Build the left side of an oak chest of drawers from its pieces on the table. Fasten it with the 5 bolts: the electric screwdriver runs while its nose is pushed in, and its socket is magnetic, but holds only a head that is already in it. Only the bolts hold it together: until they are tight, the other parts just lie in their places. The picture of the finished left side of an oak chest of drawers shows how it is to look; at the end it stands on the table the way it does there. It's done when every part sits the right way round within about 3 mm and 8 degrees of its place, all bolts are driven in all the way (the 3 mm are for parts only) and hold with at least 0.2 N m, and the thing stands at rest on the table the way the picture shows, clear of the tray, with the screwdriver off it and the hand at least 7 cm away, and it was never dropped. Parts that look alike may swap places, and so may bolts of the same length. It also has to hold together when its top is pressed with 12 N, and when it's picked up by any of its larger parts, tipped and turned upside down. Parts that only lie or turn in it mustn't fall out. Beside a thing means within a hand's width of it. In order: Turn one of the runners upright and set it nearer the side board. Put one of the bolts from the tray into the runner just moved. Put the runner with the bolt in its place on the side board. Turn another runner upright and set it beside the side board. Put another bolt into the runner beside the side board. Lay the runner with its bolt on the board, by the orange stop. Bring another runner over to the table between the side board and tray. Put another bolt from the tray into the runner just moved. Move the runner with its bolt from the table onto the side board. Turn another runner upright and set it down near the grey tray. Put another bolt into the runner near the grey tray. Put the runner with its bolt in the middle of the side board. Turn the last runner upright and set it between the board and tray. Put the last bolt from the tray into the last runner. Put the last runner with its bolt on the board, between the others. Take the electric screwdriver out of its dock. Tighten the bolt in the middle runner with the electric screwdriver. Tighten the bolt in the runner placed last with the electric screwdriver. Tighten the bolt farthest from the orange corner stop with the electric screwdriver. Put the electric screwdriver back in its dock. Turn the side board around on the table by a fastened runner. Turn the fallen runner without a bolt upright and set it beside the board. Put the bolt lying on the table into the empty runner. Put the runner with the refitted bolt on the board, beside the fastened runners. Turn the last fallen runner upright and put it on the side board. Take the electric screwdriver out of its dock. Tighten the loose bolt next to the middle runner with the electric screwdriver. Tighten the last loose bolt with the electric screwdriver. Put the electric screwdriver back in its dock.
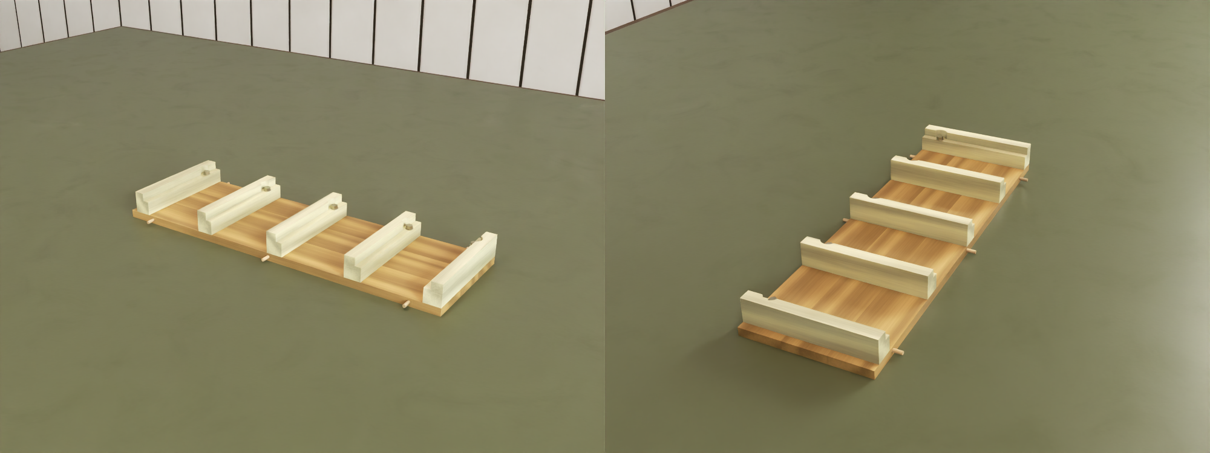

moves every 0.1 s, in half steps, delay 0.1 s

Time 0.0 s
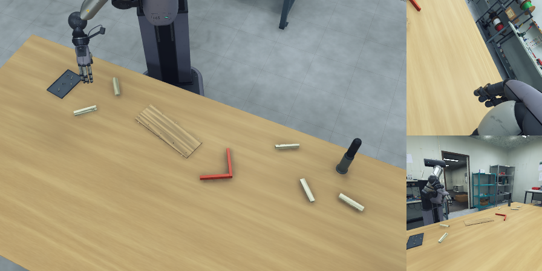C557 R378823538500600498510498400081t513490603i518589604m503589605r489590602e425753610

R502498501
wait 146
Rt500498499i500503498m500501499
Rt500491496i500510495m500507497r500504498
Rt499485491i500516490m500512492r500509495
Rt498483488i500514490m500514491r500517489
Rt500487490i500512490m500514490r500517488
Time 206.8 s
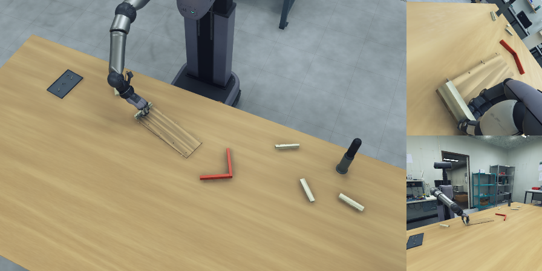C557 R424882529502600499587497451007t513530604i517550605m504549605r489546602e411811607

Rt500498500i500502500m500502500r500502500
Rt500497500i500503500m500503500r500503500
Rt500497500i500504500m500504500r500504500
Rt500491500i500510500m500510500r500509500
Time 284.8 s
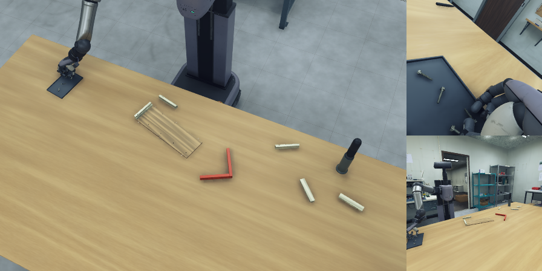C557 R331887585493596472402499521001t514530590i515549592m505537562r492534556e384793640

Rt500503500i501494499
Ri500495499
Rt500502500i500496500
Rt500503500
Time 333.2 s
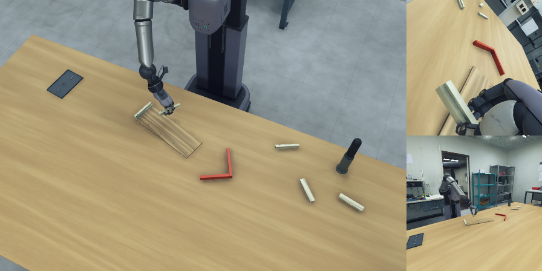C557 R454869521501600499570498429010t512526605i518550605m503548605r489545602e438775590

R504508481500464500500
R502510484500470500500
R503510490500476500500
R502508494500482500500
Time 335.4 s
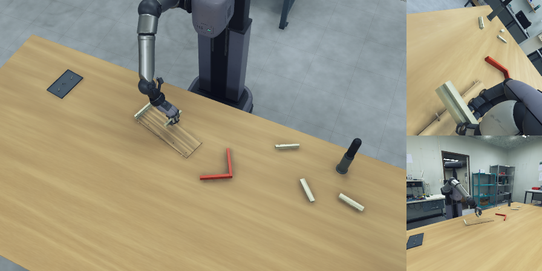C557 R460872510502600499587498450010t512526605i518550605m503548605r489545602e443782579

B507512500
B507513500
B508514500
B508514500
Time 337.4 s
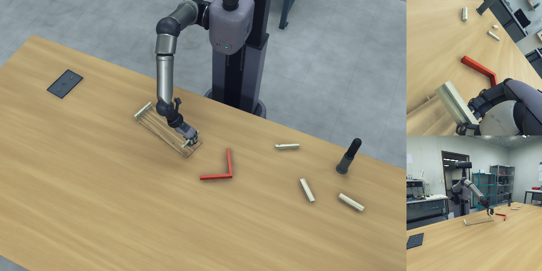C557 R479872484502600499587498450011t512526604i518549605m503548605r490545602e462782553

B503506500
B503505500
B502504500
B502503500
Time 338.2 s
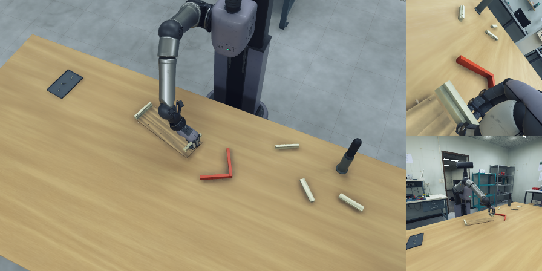C557 R480872482502600499587498450010t512526604i518549605m503548605r490545602e463782550

hold
hold
hold
hold
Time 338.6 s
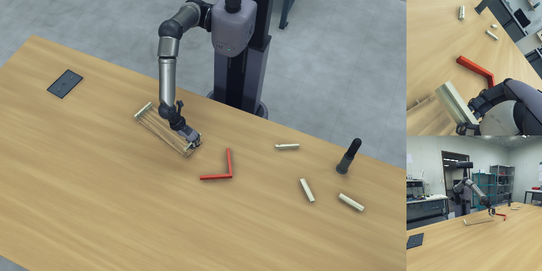C557 R480872482502600499587498450010t512526604i518549605m503548605r489545602e463782550

hold
hold
hold
hold
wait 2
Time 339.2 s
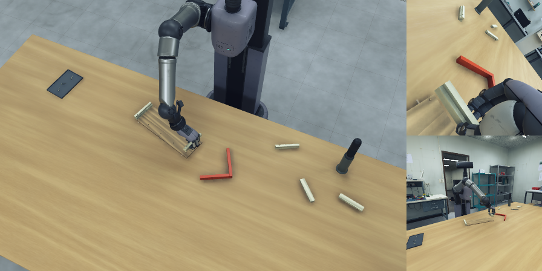C557 R480872482502600499587498450010t512526604i518549605m503548605r489545602e463782550

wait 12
R500506500
R498520499501502498500
R497530498
R497534498501502498500t501512497
R496528499
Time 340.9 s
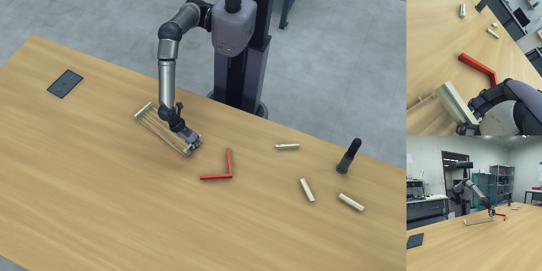C557 R480876481503600500586498449010t512526604i518549605m503548605r489545602e462786549

R497518500500502500500
hold
hold
hold
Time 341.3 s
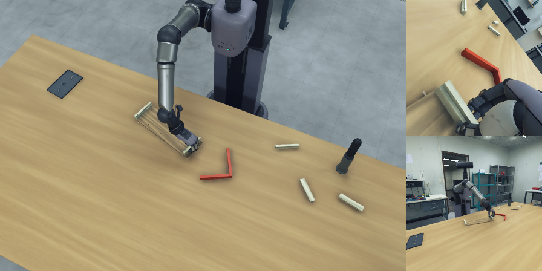C557 R479878481503600500586497449011t513526605i518549605m503548605r490545602e462787549

hold
hold
hold
hold
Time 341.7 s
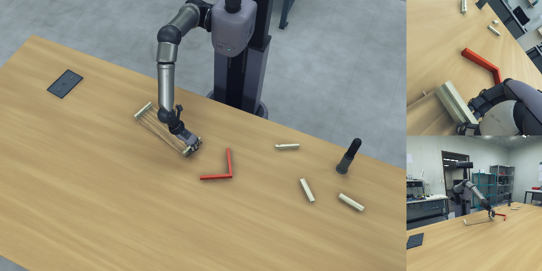C557 R479878481503600500586498448011t513526605i518549605m503548605r490545602e462787549

hold
hold
Rt500513497
hold
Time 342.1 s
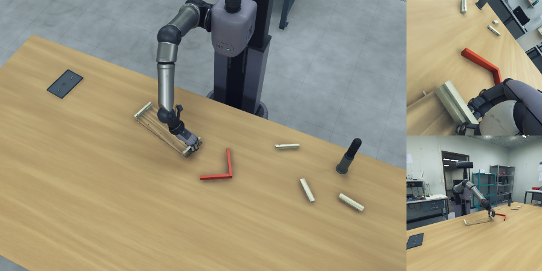C557 R479878481503600500586498448010t513526605i518549605m503548605r490545602e462787549

Rt500513496
hold
hold
hold
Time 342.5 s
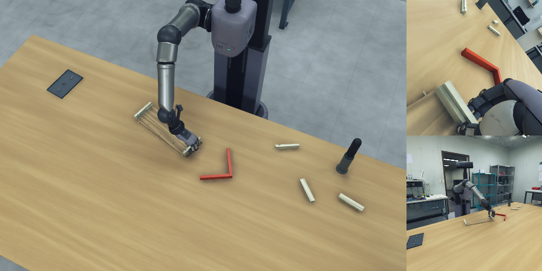C557 R479878481503600500586498448010t513526605i518549605m503548605r489545602e462787549

hold
R504500501502498501500
R504504501
R503506502502496501500
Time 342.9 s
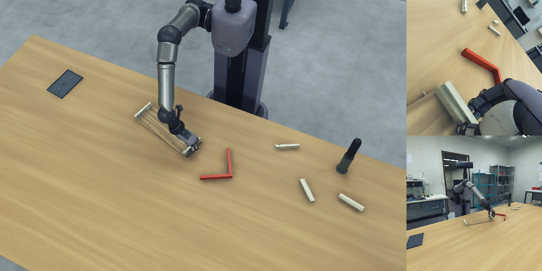C557 R480879481502600500586498449010t513526605i518549605m503548605r489545602e462788548

R502508501
R502508501
R502508501500500500500
R503506502
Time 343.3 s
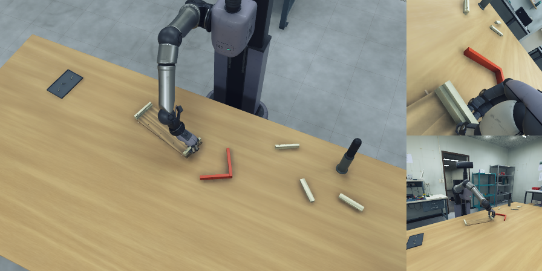C557 R480880481502600501587498450010t513526605i518549605m503548605r489545602e462789548

R502504501
R502504501t499513496
R503502500
hold
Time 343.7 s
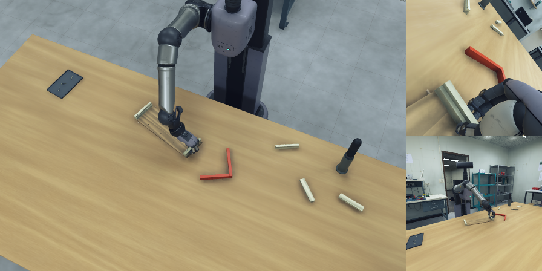C557 R480881481502600501586498450010t512526605i518549605m503548605r489545602e462790548

hold
R503500500
hold
R502502501
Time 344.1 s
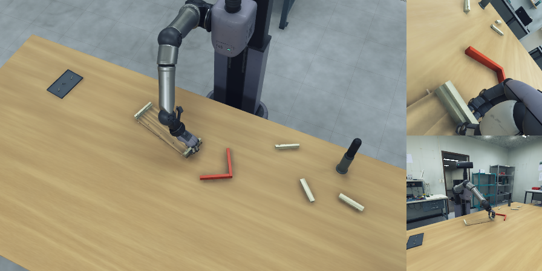C557 R480881481502600501586498450010t512526605i518549605m503548605r489545602e462790548

R500502503
hold
R499500504
R500500503
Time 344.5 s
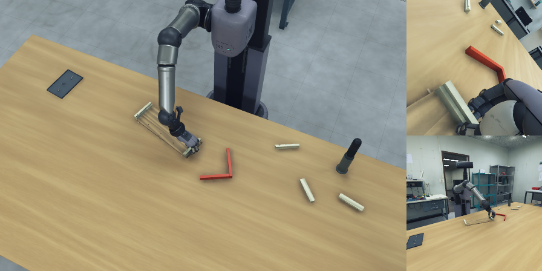C557 R480881481502600501586498450010t512526605i518549605m503548605r489545602e462790548

Rm501497499
Rt502510497i500493498m500497499r500499500
hold
hold
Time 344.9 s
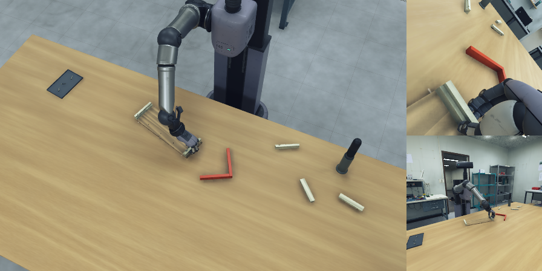C557 R479881481502600501586498450006t512529604i518548605m503547605r489545602e462790548

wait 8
Rt501510497
hold
hold
hold
Rt500507498i499496498m500499499
Rt500502500i500499500m500499500
Rt500499500i500501500m500501500r500501500
Rt500498500i500502500m500502500r500503500
Rt500496500i500503500m500504500r500504500
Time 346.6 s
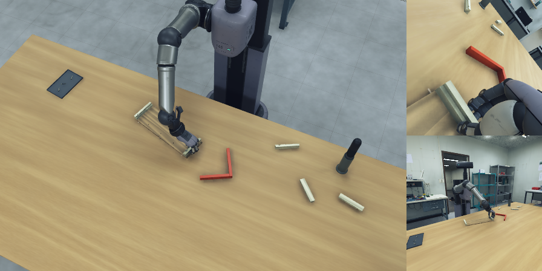C557 R479881481502600501586498450009t512527604i518549605m503548605r489546602e462790548

Rt500495500i500506500m500507500r500508500
R503498500t500492500i500510500m500511500r500510500
Rr500509500
Rr500508500
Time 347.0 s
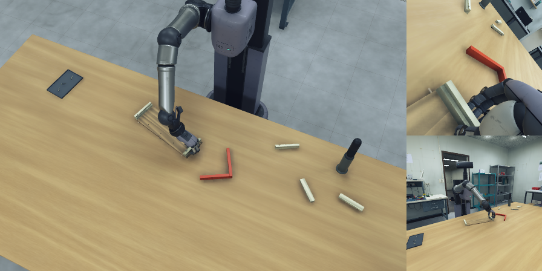C557 R479881481502600501586498450026t512520604i518558605m503558605r489556602e462790548

hold
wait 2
R502498501
R502494501
R502488501
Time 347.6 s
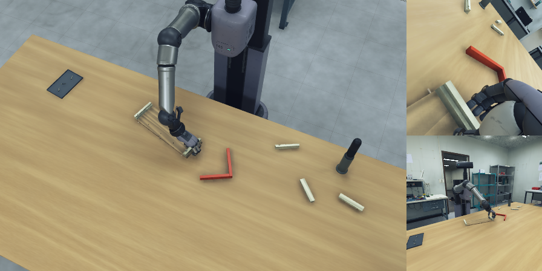C557 R480881481502600501586498450029t512518604i518560605m503560605r489561602e462790548

R502478501
R502470501
R502462501
R502460501
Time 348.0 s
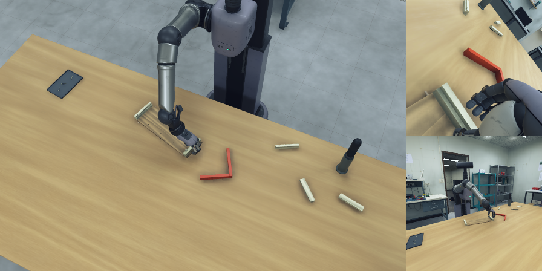C557 R480877481502600501586498450029t512518604i518560605m503560605r489561602e462787549

R503470500
hold
hold
R502498501
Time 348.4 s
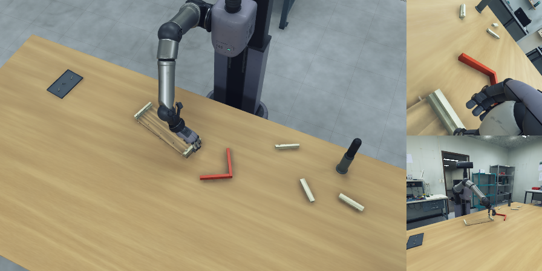C557 R480874481502600501586498450029t512518604i518560605m503560605r489561602e463785550

hold
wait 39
R502494501500502500500t501499500i500501500m501501500r500501500
R506482502500508500500
R514470505500516500500
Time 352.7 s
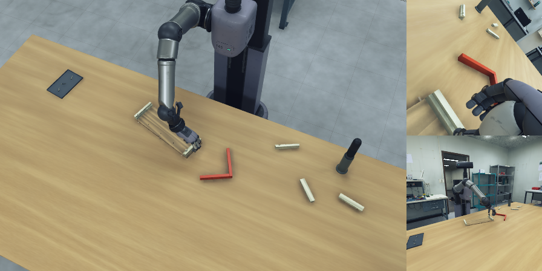C557 R480873481502600501585498448031t513518604i518561605m504561605r489562602e463784550

R525462514500526500500
R538462523499536502500
R550468533499548502500
R561478538499556502500
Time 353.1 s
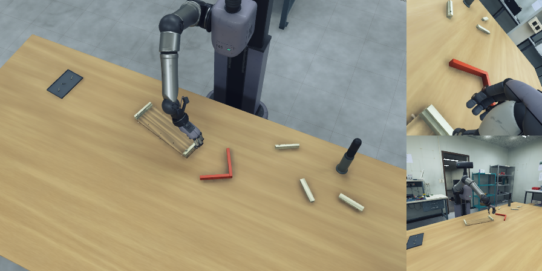C557 R486867485502600500572498431031t513518604i518561605m504561605r489562602e465775554

R568490543499560502500
R568502543499560502500
R562510541499556502500
R555516536499550502500e478506503
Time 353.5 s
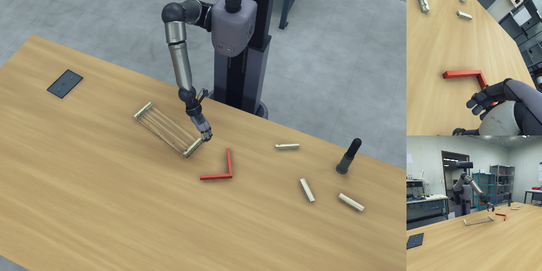C557 R495867491501600499549498413031t513517604i518561605m504561605r489562602e467768558

R546518529500542500500
R536522525500536500500
R525524516500528500500e478532486
R519522512500522500500
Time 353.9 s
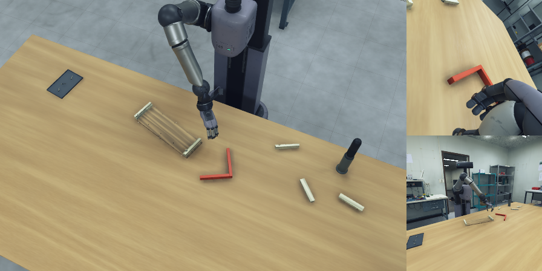C557 R502871496501600498527498404031t513517604i518561605m504561605r489562602e463772557

R511516506
hold
hold
hold
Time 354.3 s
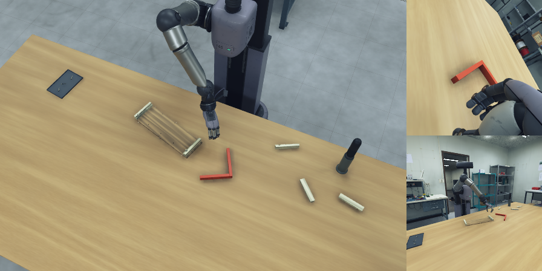C557 R503873497501600498523498403031t513517604i518561605m504561605r489562602e462774556

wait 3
B498506500
B496516500
R504498501500500503500 B492527500
R508498499 B489537500
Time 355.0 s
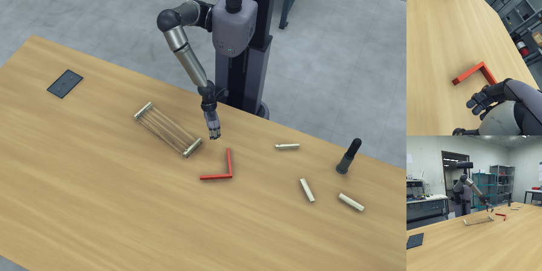C557 R506873496501600498523498403031t513517604i518561605m504561605r489562602e468774555

B487546500
B485554501
B483559501
B483562500
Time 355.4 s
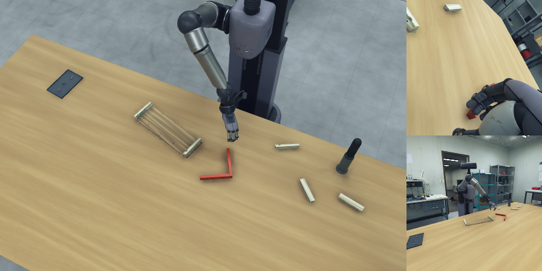C557 R532873492500600499524499403031t513517604i518561605m504561605r489562602e492774551

B482563500
B482563500
B483560501
B485554501
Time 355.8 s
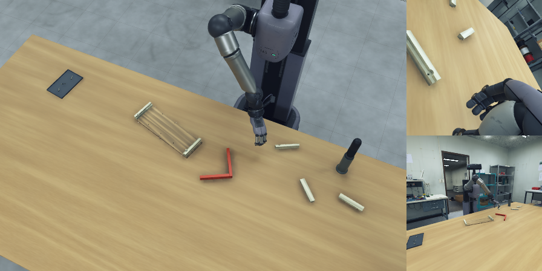C557 R560872487500600498524499403031t513517604i518561605m504561605r489562602e520774546

B487547500
B489539500
B492529500
B495519500
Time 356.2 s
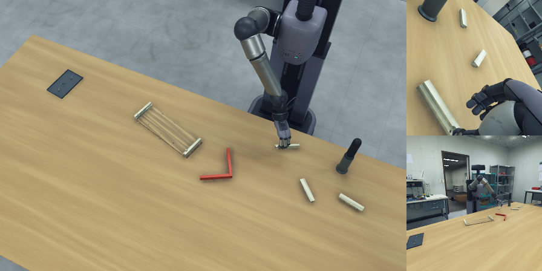C557 R577873484500600499524499403031t513517604i518561605m504561605r489562602e538774543

hold
hold
hold
hold
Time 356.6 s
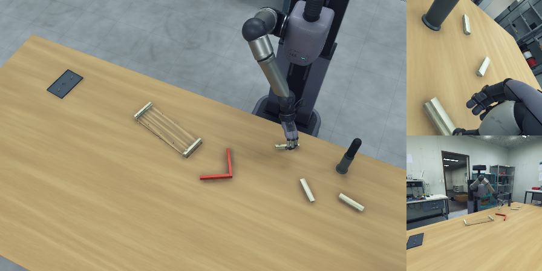C557 R580873484500600498524498403031t513517604i518561605m504561605r489562602e540774543

hold
hold
hold
hold
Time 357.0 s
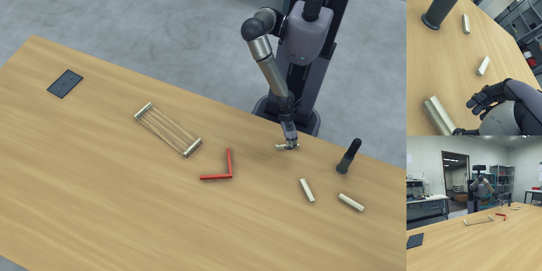C557 R580873484500600499524499403031t513517604i518561605m504561605r489562602e540774543

hold
hold
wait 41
R502504501
R501518506
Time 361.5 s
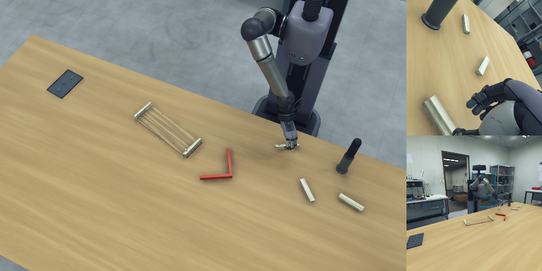C557 R580873484500600499524499403031t513517604i518561605m504561605r489562602e540774543

R500532507
R500544507
R501548506
R502544504
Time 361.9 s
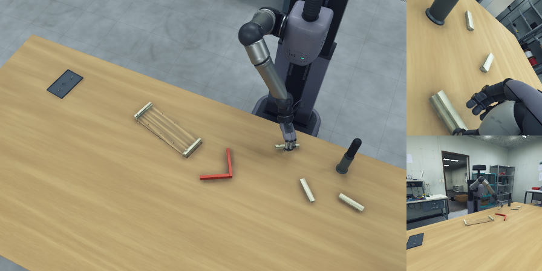C557 R580880485500600499524499403031t513517604i518561605m504561605r489562602e537780541

R503534502
R502520501
hold
hold
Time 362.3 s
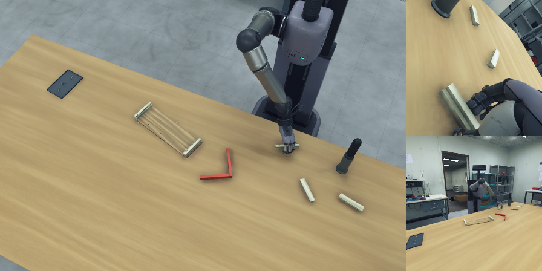C557 R580883485500600499524499403031t513517604i518561605m504561605r489562602e536784539

Rt500505500i500495500m500496500r500496500
hold
Ri500495500m500496500r500496500
Rt500504500i500495500m499496500r500496500
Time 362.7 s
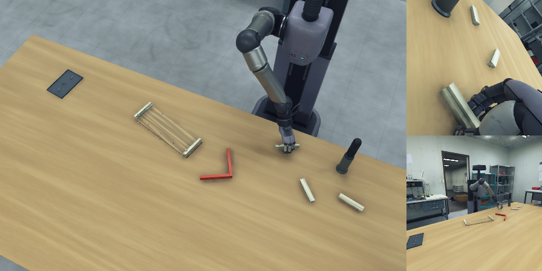C557 R580883485500600499524499403022t513522604i518556605m504557605r489558602e536784539

Rt500504500i500495500m499496500r500496500
Ri500495500m500496500r500496500
Rt500504500i500494500m500496500r500496500
Rt499502500i500496500m500496500r500496500
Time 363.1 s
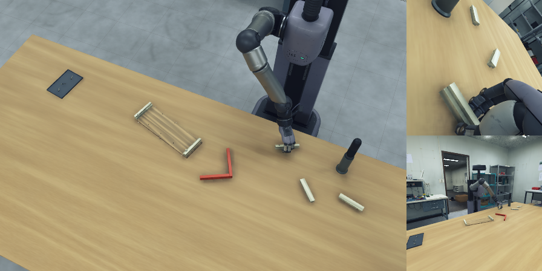C557 R580883485500600499524499403015t513525605i518552606m503553605r489553602e536784539

Rt499499500i500500499m500496500r500496500
Rm500495500r500496500
Rm500495500r500496500
Rt500502500m500499500r500495500
